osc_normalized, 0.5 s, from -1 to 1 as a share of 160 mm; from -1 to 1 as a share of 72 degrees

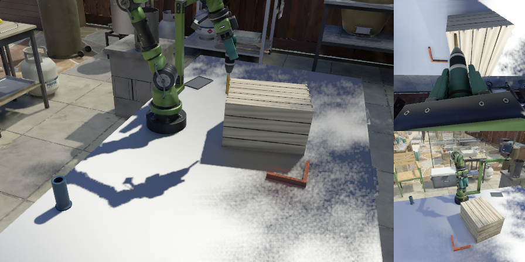R 272 -43 362, 39 11 -91, -29 96 0, 39. Camera 542 -1176 745, -28 81 -51, 94 34 3

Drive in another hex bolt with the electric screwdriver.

[-0.027, 0.168, -0.014, 0.000, 0.000, 0.000, 1.00]
